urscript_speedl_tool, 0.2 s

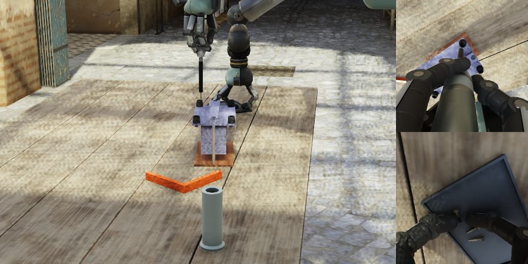R 137 565 2126, 2 100 1, -100 2 9, 7, tips 0 -14 129, 23 103 129, 0 11 131, -23 102 129. L 8 285 1739, -1 100 -2, 66 2 75, 24, tips 0 18 144, 23 0 145, 0 -24 146, -23 3 143. Camera 568, 0 29 96, 100 1 0

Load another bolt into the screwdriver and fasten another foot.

speedl(in_tool([0.000, 0.000, 0.000, 0.00, 0.00, 0.00]), a=5) # right
rq_move(255) # right
set_thumb([0.000, 0.008, 0.000]) # right
set_index([0.000, 0.000, 0.000]) # right
set_middle([0.000, -0.011, 0.000]) # right
set_ring([0.000, 0.000, 0.000]) # right
speedl(in_tool([0.000, 0.000, 0.000, 0.00, 0.00, 0.00]), a=5) # left
rq_move(237) # left
set_thumb([0.000, 0.000, 0.000]) # left
set_index([0.000, 0.000, 0.000]) # left
set_middle([0.000, 0.000, 0.000]) # left
set_ring([0.000, 0.000, 0.000]) # left
